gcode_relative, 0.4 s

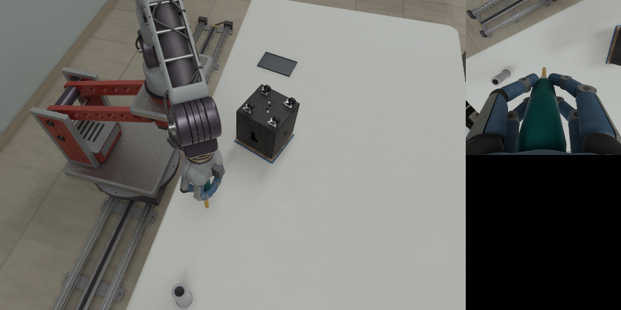R 600 -454 282, -1 0 -100, 36 93 -1, 14, tips 19 -15 146, 18 16 146, -18 5 143, -18 -5 142. Base. Camera 764 -794 1001, -14 52 -84, 96 27 0

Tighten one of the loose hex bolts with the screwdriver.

G91 G1 X9.3 Y88.2 Z11.5 A0.0 B0.0 C0.0 S0.6
